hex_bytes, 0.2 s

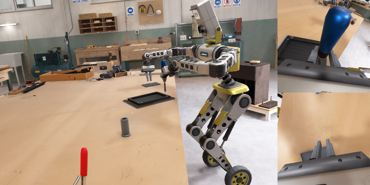R 55 452 2083, 5 92 -38, -94 -7 -32, 17. L 152 346 1698, -38 52 77, 90 0 44, 34. Base. Camera 521, -2 26 97, 100 8 0

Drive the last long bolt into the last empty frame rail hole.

5EA71874E8646057BBD5F800800800800800800C71800800800
